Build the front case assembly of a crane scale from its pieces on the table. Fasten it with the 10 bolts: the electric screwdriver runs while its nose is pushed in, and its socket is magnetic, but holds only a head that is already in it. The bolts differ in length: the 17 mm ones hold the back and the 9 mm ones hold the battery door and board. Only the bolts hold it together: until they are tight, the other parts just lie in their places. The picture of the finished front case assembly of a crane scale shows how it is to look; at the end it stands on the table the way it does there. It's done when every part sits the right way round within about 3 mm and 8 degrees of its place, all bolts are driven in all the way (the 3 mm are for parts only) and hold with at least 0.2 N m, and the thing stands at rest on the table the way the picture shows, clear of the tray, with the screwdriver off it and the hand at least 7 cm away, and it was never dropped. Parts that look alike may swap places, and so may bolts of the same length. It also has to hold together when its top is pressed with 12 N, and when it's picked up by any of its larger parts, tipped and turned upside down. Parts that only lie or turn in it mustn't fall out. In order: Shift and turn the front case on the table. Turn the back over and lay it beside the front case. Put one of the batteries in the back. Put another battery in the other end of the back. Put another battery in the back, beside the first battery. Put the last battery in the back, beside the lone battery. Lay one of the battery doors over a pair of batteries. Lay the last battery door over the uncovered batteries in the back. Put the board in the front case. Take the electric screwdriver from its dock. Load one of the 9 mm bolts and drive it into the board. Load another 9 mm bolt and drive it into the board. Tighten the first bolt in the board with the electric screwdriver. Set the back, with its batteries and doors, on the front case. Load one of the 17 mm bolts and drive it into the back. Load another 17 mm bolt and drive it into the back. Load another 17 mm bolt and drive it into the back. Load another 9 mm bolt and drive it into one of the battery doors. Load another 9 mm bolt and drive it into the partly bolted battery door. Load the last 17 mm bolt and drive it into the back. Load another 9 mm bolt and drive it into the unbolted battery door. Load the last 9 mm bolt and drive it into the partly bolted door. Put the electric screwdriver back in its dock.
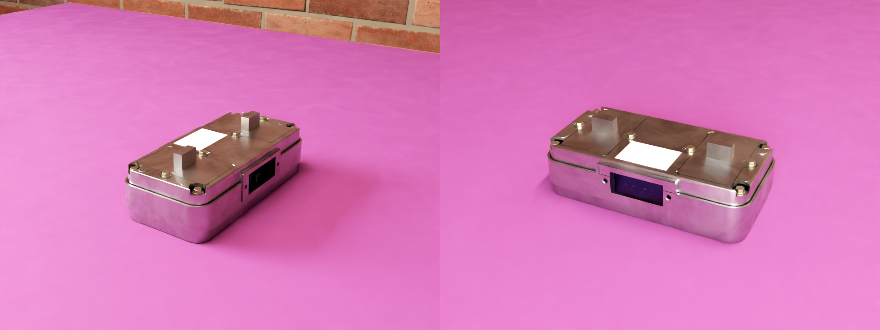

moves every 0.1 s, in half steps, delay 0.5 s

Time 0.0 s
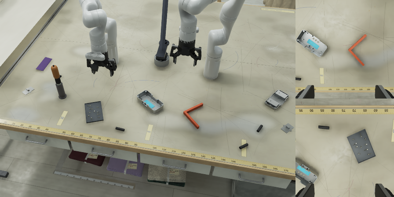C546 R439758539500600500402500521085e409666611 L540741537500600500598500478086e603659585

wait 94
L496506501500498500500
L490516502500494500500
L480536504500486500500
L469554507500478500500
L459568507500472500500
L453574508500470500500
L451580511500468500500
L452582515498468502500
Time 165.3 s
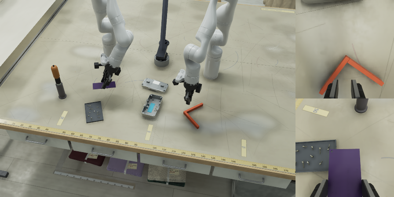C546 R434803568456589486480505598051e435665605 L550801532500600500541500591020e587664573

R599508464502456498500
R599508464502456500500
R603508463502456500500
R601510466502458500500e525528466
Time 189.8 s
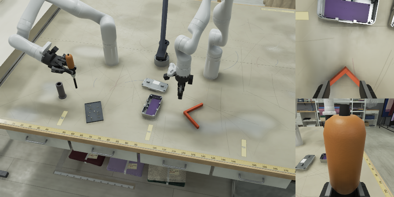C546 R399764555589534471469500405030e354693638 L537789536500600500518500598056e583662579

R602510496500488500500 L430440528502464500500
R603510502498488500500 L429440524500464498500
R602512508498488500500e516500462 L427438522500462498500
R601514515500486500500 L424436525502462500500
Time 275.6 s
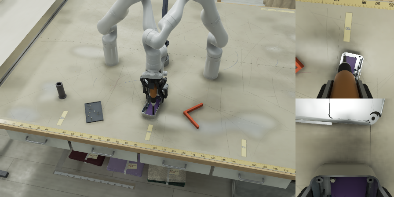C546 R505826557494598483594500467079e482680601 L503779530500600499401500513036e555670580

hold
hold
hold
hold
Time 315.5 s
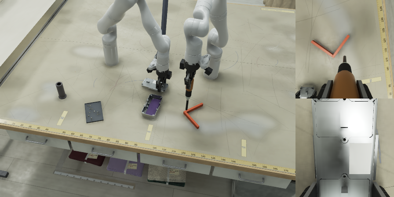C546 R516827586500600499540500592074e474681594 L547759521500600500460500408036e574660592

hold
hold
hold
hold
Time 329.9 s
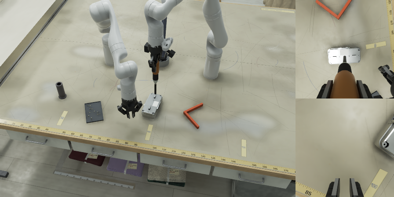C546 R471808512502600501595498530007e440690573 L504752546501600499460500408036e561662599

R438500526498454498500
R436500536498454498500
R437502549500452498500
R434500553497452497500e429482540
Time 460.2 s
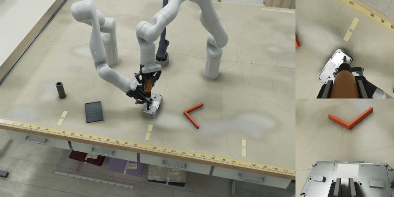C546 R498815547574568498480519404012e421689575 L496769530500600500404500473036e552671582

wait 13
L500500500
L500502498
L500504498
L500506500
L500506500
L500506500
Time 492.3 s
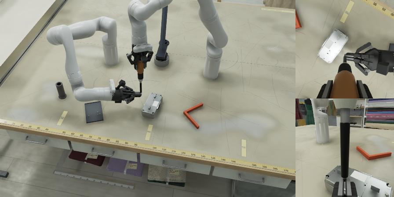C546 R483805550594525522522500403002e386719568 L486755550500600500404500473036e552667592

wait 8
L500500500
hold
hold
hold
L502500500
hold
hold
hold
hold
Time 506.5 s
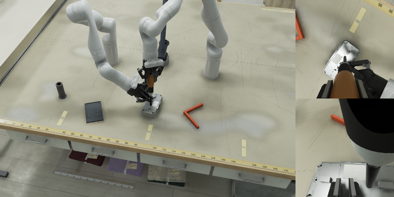C546 R500815550574567498480519404012e415691575 L500772541501600499404501473036e556666589

hold
L502510502
hold
hold
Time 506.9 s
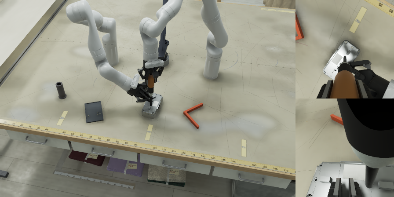C546 R500815550574567498480519404012e415691575 L500773542501600498404500473036e557666589

L502510502
hold
hold
hold
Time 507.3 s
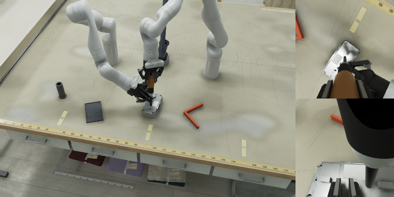C546 R500815550574567498480519404012e415691575 L500773542501600498404500473036e557666589

hold
L500510502
hold
hold
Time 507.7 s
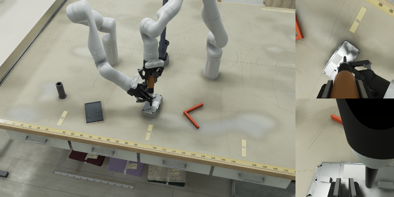C546 R500815550574567498480519404012e415691575 L500773542500600498404500473036e557666589

L502512502
hold
hold
hold
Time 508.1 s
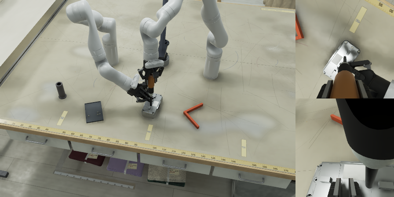C546 R500815550574567498480519404012e415691575 L500773542500600498404500473036e557666589

hold
hold
hold
hold
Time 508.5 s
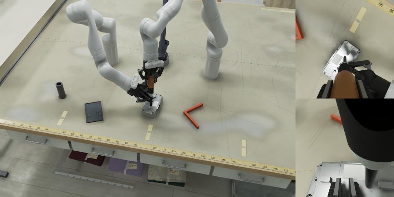C546 R500815550574567498480519404012e415691575 L500773542501600498404500473036e557666589

L502510502
hold
L502510502
L502510502
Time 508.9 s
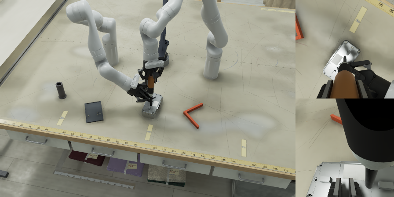C546 R500815550574567498480519404012e415691575 L500773542501600498404500473036e557666589

L502512502
hold
hold
L502510502
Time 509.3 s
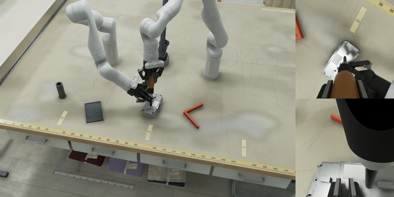C546 R500815550574567498480519404012e415691575 L500774542501600498404500473036e557666589

hold
hold
hold
hold
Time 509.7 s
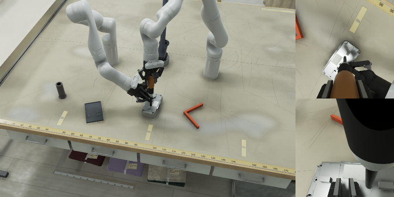C546 R500815550574567498480519404012e415691575 L500774542500600498404500473036e556666589

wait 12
L502504502
L500496500
L498490500
R498520509 L498482498
L500466498
L500454498
R499514506 L500460500
R498506502 L500468500
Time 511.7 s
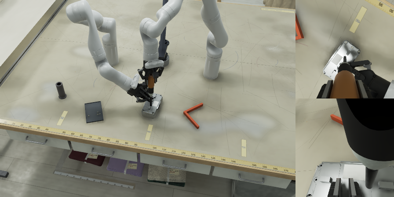C546 R500815550574567498480519404012e415691575 L500773542501600498404500473036e557666589

R494486501 L500480500
R488462501
R476448501488488503500
R460454505475474508496
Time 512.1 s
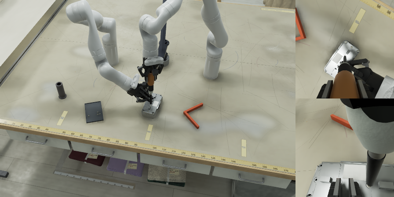C546 R500815550574567498480519404012e415691575 L500766541501600498404500473036e558665590

R450470505463460510500
R447486503455450510500
R447498501453446510506
R447500503453444510500
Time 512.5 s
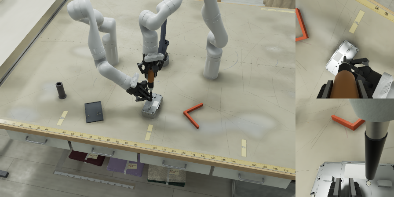C546 R498812550573568499479521404012e416687578 L500763541501600498404501473036e558665591

R449500503453444510500
R447502503455444510500
R447500503457442509500
R447500503459442511500
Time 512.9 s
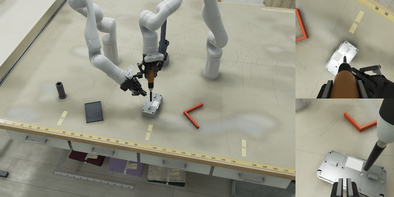C546 R489805551569572500506495400006e414679587 L500763541501600498404501473036e558665590

R449500501459442511500
R450502497459440509500
R449502493461440509500
R452504494463438508500
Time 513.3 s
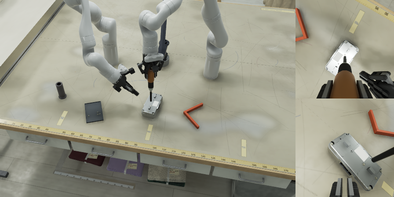C546 R477805552564577502546464419007e409678591 L500763541501600498404501473036e558665591

R454504494465438508500
R451504492467438507500
R453502490467436507500
R454504486467436507500
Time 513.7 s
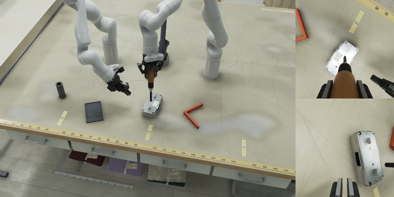C546 R465805552556583503579448467007e403677595 L500763541501600498404501473036e558665591

R455506483469434507500
R455506481471434506500
R455506479473434506500
R455508479475434506500
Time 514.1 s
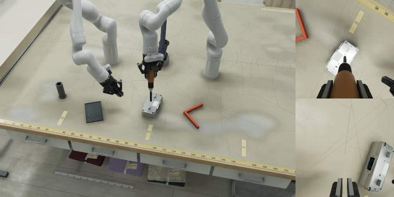C546 R455806550550586505585450513007e398678596 L500763541501600498404501473036e558665591

R456508477475436506500
R458506474477436505500
R458506474479436505500
R458508474479436505500
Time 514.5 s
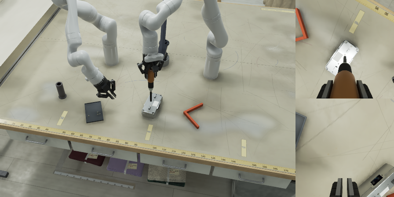C546 R445806547543590507568463563007e393681596 L500763541501600498404501473036e558665591

R462510476480438504500
R462512476482438504500
R465522481486444503500
R468534484488452503500
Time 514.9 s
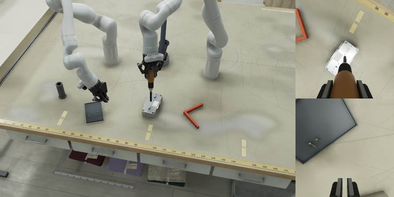C546 R435808541535593509524482595007e386687593 L500763541501600498404501473036e558665591

R481538490492468502500
R491532496
R500520498
hold
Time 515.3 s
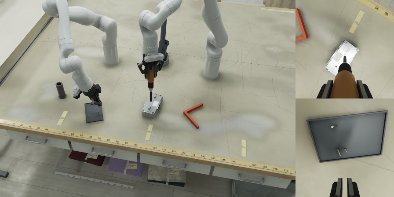C546 R427810536529595510483495598007e382692591 L500763541501600498404501473036e558665591

hold
hold
hold
hold
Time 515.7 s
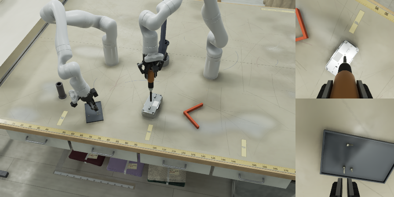C546 R423817534526596511460500592007e379698587 L500763541501600498404501473036e558665591

hold
hold
hold
hold
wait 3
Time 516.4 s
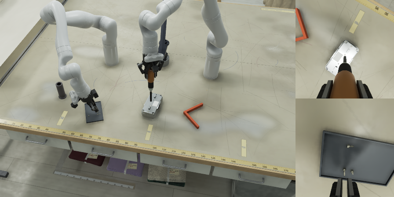C546 R423818534525596511460500592007e379699587 L500763541501600498404501473036e558665590

hold
hold
R502502502
R509506504
R516512507e499506496
R520518508
R516522509
R509520504
R502516502
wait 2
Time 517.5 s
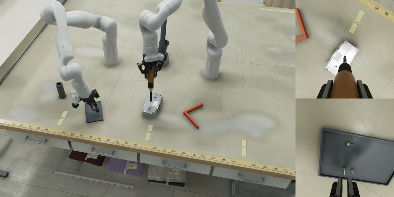C546 R425820535525596511460500592007e379700586 L500763541501600498404501473036e558665591

hold
hold
R500500500
hold
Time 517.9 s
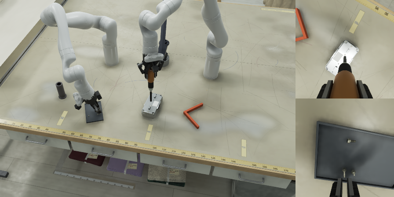C546 R427823535525596511461500592007e379701585 L500763541501600498404501473036e558665591

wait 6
R500504500
R502506500
R502510500
R502510500
R500512500
R500508500
R500508502
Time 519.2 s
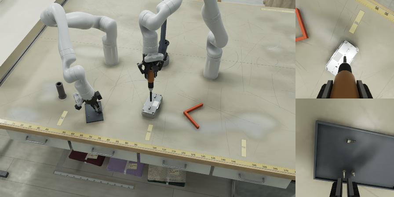C546 R427824535525596511460500592007e379701585 L500763541501600498404501473036e558665591

R500504502500500500495
hold
hold
hold
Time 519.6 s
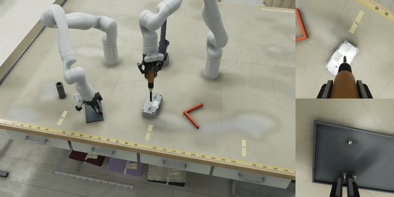C546 R427826535525596511460500592007e379702584 L500763541501600498404501473036e558665591

hold
hold
hold
hold
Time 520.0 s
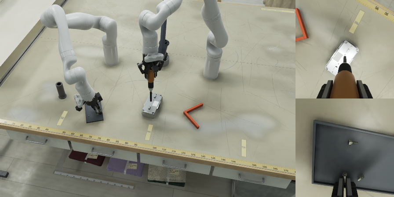C546 R427826535525596511460500592002e379702583 L500763541501600498404501473036e558665591

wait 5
R498500502502506498500
R500494500505514497500
R500482500511528495500
R502470500517544492500
R502462500521556491500
R504460499527562490500
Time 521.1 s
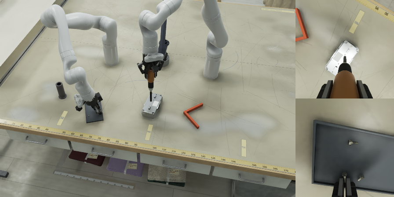C546 R427826535525596511461500592002e379702584 L500763541501600498404501473036e558665591

R515464501530564489500
R523474503533566491500
R532478505535564490500
R538480506535562490500
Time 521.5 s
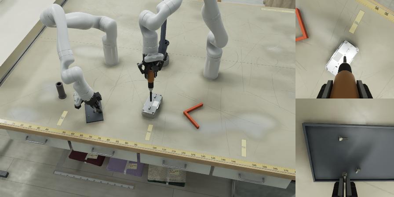C546 R427823536531594512480494598002e378701585 L500763541501600498404501473036e558665591

R542484507539560491500
R546488506541558491500
R546488504543556493500
R542488507543556493500
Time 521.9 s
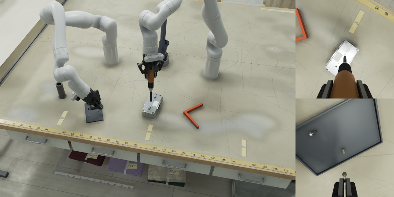C546 R430815536543589514526473593002e379699587 L500763541501600498404501473036e558665591

R543488509545554492500
R543490509548554494500
R545494511550552493500
R545494511552550493500
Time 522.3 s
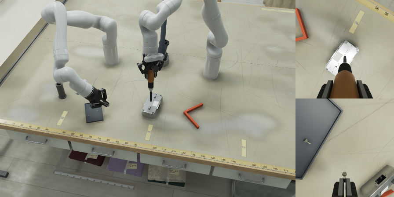C546 R440811538557581517562445556002e382699584 L500763541501600498404501473036e558665591

R545494511554548492500 L497494503500504500500
R543494511556546494500 L492488508500512500500
R544498513558544493500 L483478514500522500500
R544498513558542493500 L476470520500532500500
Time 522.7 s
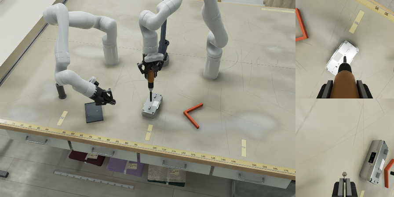C546 R448809539566573518572432512002e384699583 L500763541501600498404501473036e558665591

R542498513558540493500 L473466524500540500500
R542500515560538495500 L473466524500542500500
R543502517562536495500 L473466524500540500500
R545500519564534494500 L473466524500540500500
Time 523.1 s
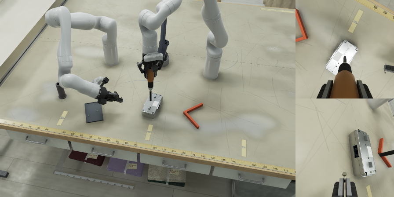C546 R459808542577561519562437453002e388702578 L499762542501600498402501479036e558665591

R547496518554526496500 L473472524502538500500
R550494516538518498500 L474484520500536500500
R546492513522510497500 L482500512500524500500
R532494507 L492510508500510500500
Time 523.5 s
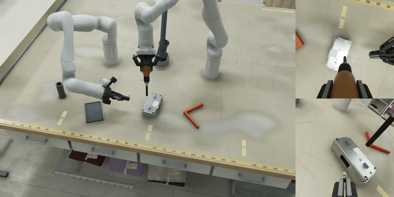C546 R468808545585549520540466415002e391706573 L493755547501600498400501508036e558665591

R519496504 L498512500
L500506500
hold
hold
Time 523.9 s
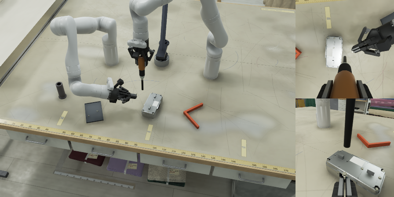C546 R478807549589540521524497403002e394707570 L488750551500600498405501532036e556666591

hold
hold
hold
hold
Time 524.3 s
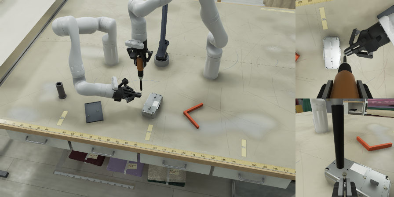C546 R483806550590539520522500402002e396707570 L486753552500600498407501537036e555666590

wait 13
L500500498
L497504497
L496508493
L498510492
R500498500 L499508494
L500506498
L500504498
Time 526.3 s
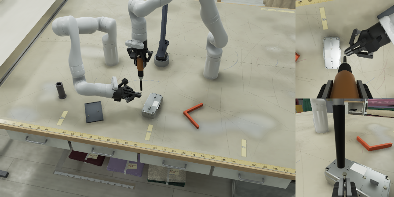C546 R482806550590539520522500403002e396707570 L486753552500600498407501536036e555666591

hold
hold
hold
hold
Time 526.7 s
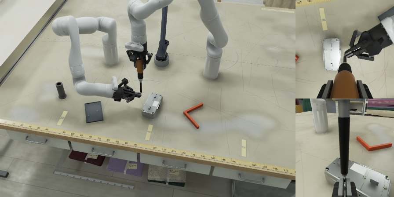C546 R482806550590539520522500403002e396707570 L486755550500600498407501536036e554667589

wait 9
L500500500500486500500
L498500500500462500500
L496500501500448500500
L496500501500444500500
L498500500498442500500
